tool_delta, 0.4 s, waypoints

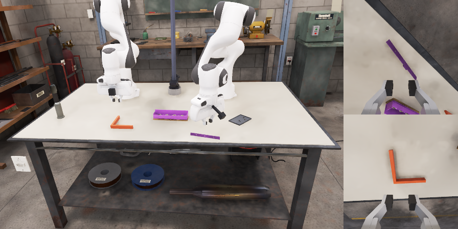R -343 523 1325, 0 100 0, 98 0 -20, 26. L 152 581 1117, 0 100 1, -81 0 -58, 26. Camera 674, -2 43 90, 100 5 0

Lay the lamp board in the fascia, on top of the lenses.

R500501500500501499500 L532485543501500447500
